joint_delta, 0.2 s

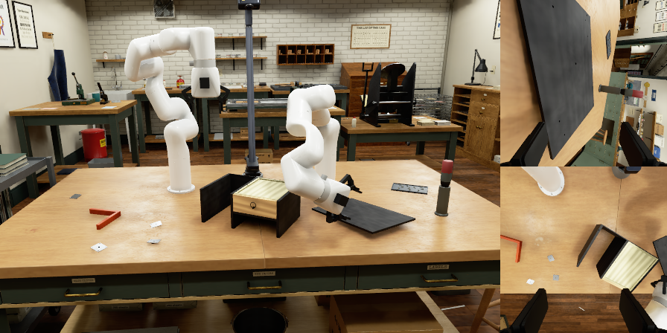R joints 61 -31 -22 115 -11 94 -140, 349 -178 398, 0 0 -100, 0 100 0, 89. L joints 35 51 -20 80 -26 99 -130, 543 306 98, -41 78 -47, -21 41 89, 89. Camera 1756 -84 585, -96 4 -27, 5 100 -1

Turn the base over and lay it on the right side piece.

L500493500512497492502500
